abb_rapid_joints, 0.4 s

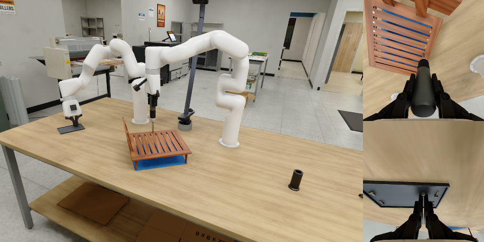R joints 84 -28 -136 127 -1 44 60, 367 -634 31, 14 35 -93, -92 39 0, 2. L joints 3 0 54 109 0 71 27, 320 -69 274, 0 0 -100, -50 -87 0, 31. Camera 1315 540 646, -85 -37 -38, -42 91 5
T_ROB_R: MoveAbsJ [83.5,-28.0,-135.6,127.2,-0.8,43.8,59.6], vmax, fine, tool0;
T_ROB_R: g_MoveTo 1.9;
T_ROB_L: MoveAbsJ [2.7,-0.1,54.3,109.4,-0.3,70.8,27.0], vmax, fine, tool0;
T_ROB_L: g_MoveTo 31.5;

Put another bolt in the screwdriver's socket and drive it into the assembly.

T_ROB_R: MoveAbsJ [83.6,-28.2,-135.8,127.3,-0.9,43.6,59.6], vmax, fine, tool0;
T_ROB_R: g_MoveTo 0.0;
T_ROB_L: MoveAbsJ [2.6,-1.3,54.1,110.2,0.5,70.3,26.5], vmax, fine, tool0;
T_ROB_L: g_MoveTo 0.0;
